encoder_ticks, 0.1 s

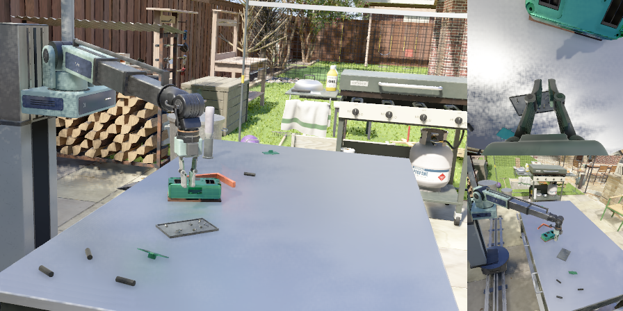R joints 37 84 175 175 1 -84 17, 692 -486 95, 2 1 -100, 82 58 3, 12. Torso joints 675. Base. Camera 1145 -2028 555, -20 95 -23, 98 21 5
2474,3005,175,175,2060,1088,2245,12,675,0,0,2048

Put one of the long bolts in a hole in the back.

2495,3000,189,189,2052,1097,2464,12,675,0,0,2048
